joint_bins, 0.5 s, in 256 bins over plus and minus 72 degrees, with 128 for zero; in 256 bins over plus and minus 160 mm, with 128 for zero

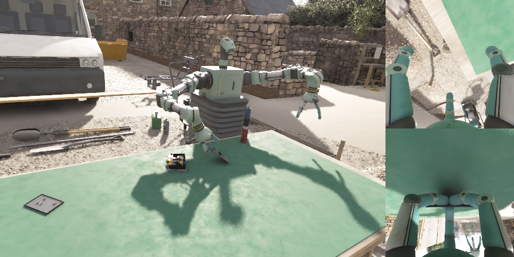R joints 64 66 -66 80 -98 86 32, 527 -395 61, 18 49 -85, -66 70 26, 5, tips 0 -11 132, 9 3 131, -10 5 130. L joints 111 48 -107 85 -111 109 -89, 540 328 199, -1 0 -100, 0 -100 0, 142, tips 0 82 147, 71 -41 147, -71 -41 147. Torso joints 282. Base. Camera 1528 -1145 650, -80 49 -35, 50 86 7

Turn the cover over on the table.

123 127 126 124 127 123 125 65 128 114 131 143 138 130 116 136 131 128 128 128 128 128 128 128 255 128 128 128 128 128 128 128 128 128 128 128 128 128
